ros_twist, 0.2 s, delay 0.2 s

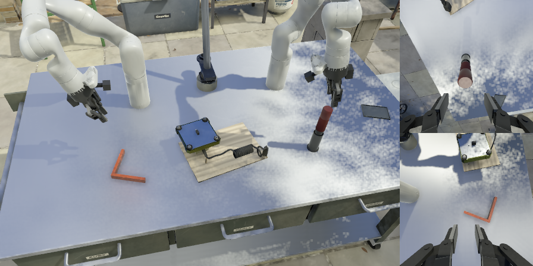R 360 -457 241, -1 35 -94, 100 0 -1, 31. L 471 344 281, 5 20 -98, -97 26 0, 62. Camera 1248 -285 1064, -66 13 -74, 20 98 0

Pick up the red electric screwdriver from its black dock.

right_twist: {linear: {x: 0.000, y: 0.000, z: 0.000}, angular: {x: 0.00, y: 0.00, z: 0.00}}
right_gripper: {position: 0.031}
left_twist: {linear: {x: 0.012, y: 0.007, z: -0.108}, angular: {x: -0.03, y: 0.01, z: -0.02}}
left_gripper: {position: 0.056}
